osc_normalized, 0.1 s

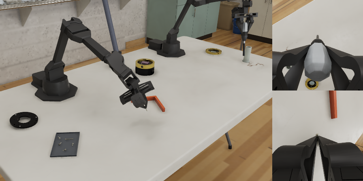R 558 -322 65, 14 46 -88, 52 72 46, 2. L 568 501 260, 22 -11 -97, -51 -86 -1, 33. Camera 1310 -1138 703, -63 63 -45, 70 71 2

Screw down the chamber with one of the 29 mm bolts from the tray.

[-0.027, 0.137, 0.019, 0.062, 0.056, -0.077, 1.00, -0.006, -0.117, -0.003, -0.004, -0.019, -0.106, 0.13]
